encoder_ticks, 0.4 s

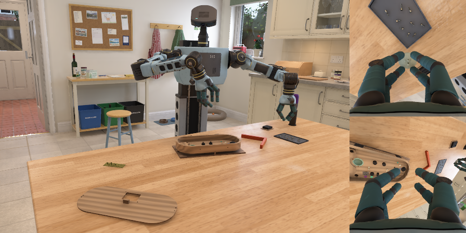R joints 73 47 -66 98 99 -84 -61, 489 -116 978, -2 46 -89, -33 83 44, 29, tips 19 -22 131, 19 23 131, -19 23 131, -19 -23 131. L joints 21 71 -27 110 71 -93 94, 416 378 855, 0 1 -100, -39 -92 -1, 11, tips 19 13 131, 19 -14 131, -19 -14 131, -19 13 131. Torso joints 672. Base. Camera 1670 -640 1228, -93 27 -25, 27 96 2
2878,2579,1301,3162,3174,1097,1352,29,19,-22,131,19,23,131,-19,23,131,-19,-23,131,2291,2851,1746,3296,2858,995,3120,11,19,13,131,19,-14,131,-19,-14,131,-19,13,131,672,0,0,2048

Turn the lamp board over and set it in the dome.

2785,2655,1308,3234,3264,1259,1768,30,19,-23,131,19,23,131,-19,22,131,-19,-22,131,2349,2764,1720,3373,2821,898,3338,0,19,8,130,19,-8,129,-19,-7,129,-19,7,129,671,0,0,2048
